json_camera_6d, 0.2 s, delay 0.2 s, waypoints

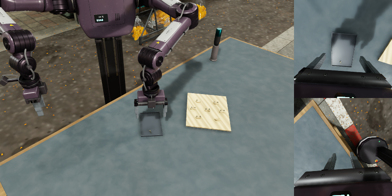R -423 42 924, 1 77 63, -23 -62 75, 44. L 17 73 1027, 1 77 63, 100 -5 5, 110. Base. Camera 772, -1 -77 -64
{"right": {"position": [-0.423, 0.042, 0.924], "rotation": [-0.972, 0.155, -0.175, -0.234, -0.616, 0.753], "gripper": 0.044}, "left": {"position": [0.017, 0.073, 1.027], "rotation": [-0.066, -0.632, 0.772, 0.998, -0.048, 0.045], "gripper": 0.110}, "base": [0.000, 0.000, 0.000]}

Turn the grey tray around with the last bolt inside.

{"right": {"position": [-0.422, 0.042, 0.923], "rotation": [-0.972, 0.155, -0.176, -0.234, -0.614, 0.754], "gripper": 0.045}, "left": {"position": [0.016, 0.074, 1.029], "rotation": [-0.057, -0.635, 0.770, 0.998, -0.042, 0.039], "gripper": 0.110}, "base": [0.000, 0.000, 0.000]}
